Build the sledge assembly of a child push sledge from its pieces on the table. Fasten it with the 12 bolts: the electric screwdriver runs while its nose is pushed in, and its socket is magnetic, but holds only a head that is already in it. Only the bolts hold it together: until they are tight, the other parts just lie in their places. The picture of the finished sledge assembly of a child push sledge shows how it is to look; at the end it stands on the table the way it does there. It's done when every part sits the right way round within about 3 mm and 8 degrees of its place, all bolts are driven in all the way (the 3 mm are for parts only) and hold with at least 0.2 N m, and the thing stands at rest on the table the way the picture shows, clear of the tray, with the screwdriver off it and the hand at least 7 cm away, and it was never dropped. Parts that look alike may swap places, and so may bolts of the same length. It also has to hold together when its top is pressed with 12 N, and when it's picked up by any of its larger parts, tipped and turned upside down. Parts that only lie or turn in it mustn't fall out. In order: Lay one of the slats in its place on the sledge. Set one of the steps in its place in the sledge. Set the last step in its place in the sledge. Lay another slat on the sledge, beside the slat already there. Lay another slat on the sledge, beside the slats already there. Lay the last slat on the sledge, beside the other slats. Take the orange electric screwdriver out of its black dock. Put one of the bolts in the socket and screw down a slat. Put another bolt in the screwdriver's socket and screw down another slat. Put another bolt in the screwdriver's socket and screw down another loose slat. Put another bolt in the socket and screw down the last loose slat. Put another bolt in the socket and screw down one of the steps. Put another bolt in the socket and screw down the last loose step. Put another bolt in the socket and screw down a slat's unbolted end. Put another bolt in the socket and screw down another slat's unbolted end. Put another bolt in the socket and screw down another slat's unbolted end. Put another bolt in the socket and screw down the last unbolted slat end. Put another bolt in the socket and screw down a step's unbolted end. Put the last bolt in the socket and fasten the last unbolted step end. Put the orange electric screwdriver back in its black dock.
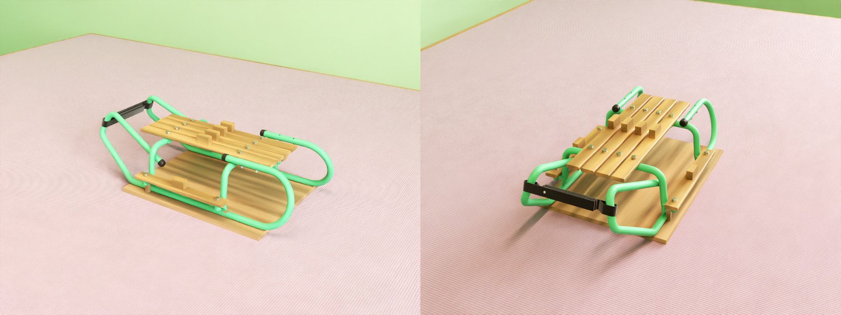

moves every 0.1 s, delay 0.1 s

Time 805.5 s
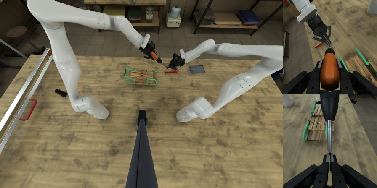C566 R560674396436577502503500600002e664586341 L525642397568573499458537417033e400559373

R501496499500500485500
R502498500499500490500 L500499500497496500500
L500500500491491500500
R501500501500500499500 L500500501487487500500
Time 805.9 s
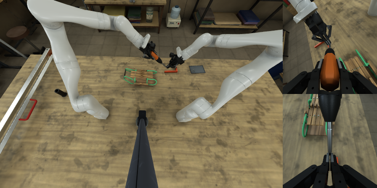C566 R560673396445584501503501600002e654574343 L525642396568573498464532413033e401559372

R501500501 L499499501486486500500
L499498500487486501500
L499498499487486502500
L498498500486486501500
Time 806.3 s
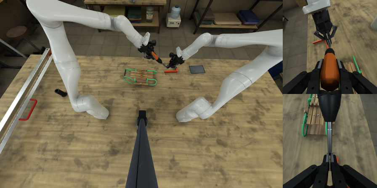C566 R560673396446584501503501600002e654573343 L526642396568573498483513402033e403556370

L498499500486487501500
L498499500487487501500
L499498500487487501500
L499498500486486501500
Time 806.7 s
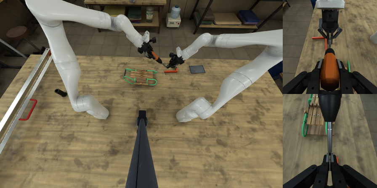C566 R560673396445584501503501600002e654573343 L526642396568573497502493400033e404554368

L499498501485486501500
L499498500486487501500
L499498500487487501500
L499499500487486501500
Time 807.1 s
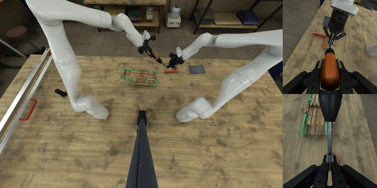C566 R560673396445584501503501600002e654573343 L526641397568573495522473406033e407552367

R501500501 L499499500486486501500
L499499500489490501500
hold
R500499500
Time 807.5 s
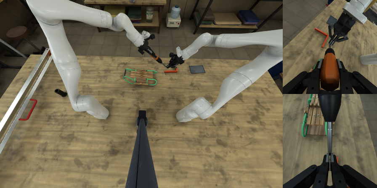C566 R560673396446584501503501600002e654573343 L526641397568573495536460415033e409551365

L499499499500500500500
hold
hold
L499499500
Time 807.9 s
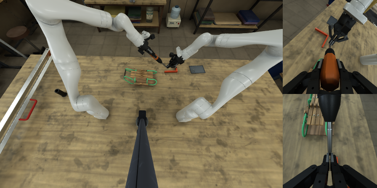C566 R560673396446584501503501600002e654573343 L526641397568573495536460415033e408551365

hold
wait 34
R500502500500500500504
hold
R501501500
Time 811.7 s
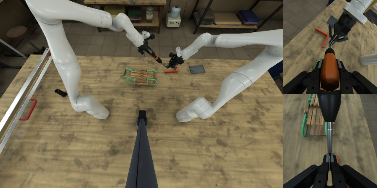C566 R560673396446584501503501600004e654573344 L526641397568573495536460416033e408551365

hold
R500500500
hold
R501502500 L498497500
R503503500 L496495499500500500500
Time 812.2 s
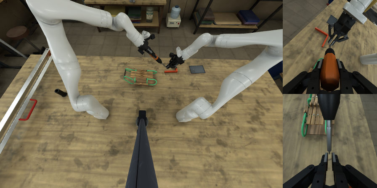C566 R560674396446584501503501600010e654574343 L526641397568573495536461415033e408551365

R504504499 L494493497500502502500
R504506499 L493490492499505506500
R500507498499499501496 L491487489499507511500
R491505496498499503500 L490487485501509515500
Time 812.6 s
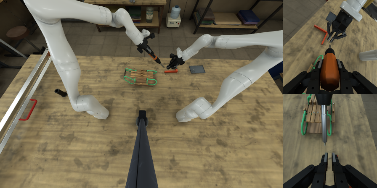C566 R561676395445583500503502600001e655576344 L522637393558581489534464413033e412547361

R482502494498498503500 L491488482502511517500
R472500493497497504500 L492488480503514519500
R464498492496497505500 L492487479505516521500
R457497490496497506500 L492488478508517522500e544492482
